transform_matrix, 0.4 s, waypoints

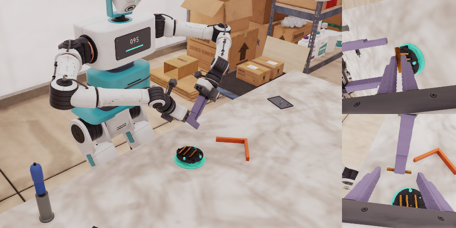R 450 -18 137, -1 71 -71, 100 0 -1, 83. L 451 11 124, 0 -69 -72, 1 72 -69, 10. Base. Camera 1202 -1010 911, -55 66 -51, 76 65 1
right matrix: 0.003 1.000 -0.006 0.450 0.706 0.002 0.708 -0.018 0.708 -0.006 -0.706 0.137; gripper: 0.083
left matrix: -1.000 0.008 0.004 0.451 0.003 0.719 -0.695 0.011 -0.009 -0.695 -0.719 0.124; gripper: 0.010
base: 0.000 0.000 0.000

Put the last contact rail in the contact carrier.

right matrix: -0.012 1.000 -0.007 0.450 0.708 0.013 0.706 -0.018 0.706 0.004 -0.708 0.137
left matrix: -1.000 0.009 0.005 0.449 0.003 0.716 -0.698 0.005 -0.010 -0.698 -0.716 0.126; gripper: 0.008
